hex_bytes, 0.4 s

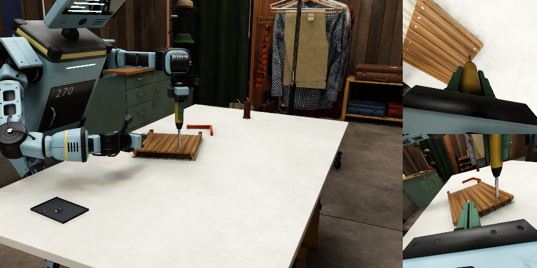R -222 455 1466, 42 15 90, 91 0 -42, 2. L -83 383 1530, 0 100 -1, 30 -1 -95, 34. Base. Camera 1328, 0 29 96, 100 -2 0

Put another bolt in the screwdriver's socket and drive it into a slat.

800800800800800800FFF687819665811807828C6E800800800
